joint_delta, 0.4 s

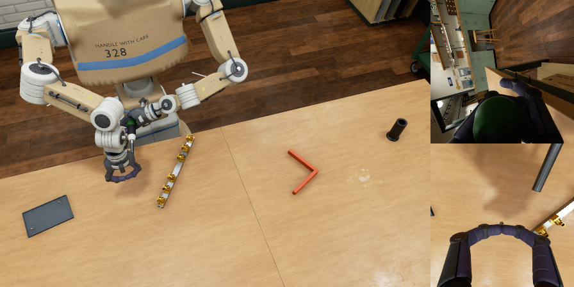R joints 105 8 -115 68 -73 21 60, 476 -168 87, -1 0 -100, 1 100 0, 0, tips 0 -7 129, 0 5 130. L joints 53 12 -81 98 -37 -2 47, 239 -150 70, -23 -88 -43, 12 41 -90, 0, tips 0 4 140, 0 19 66. Torso joints 430. Base. Camera 1150 -151 1131, -54 24 -81, 40 92 1

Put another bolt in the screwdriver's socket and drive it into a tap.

R515468498510510516688500t500504497i500492494 L504499501500497497502500t500493498i497471454 T499 B500500500
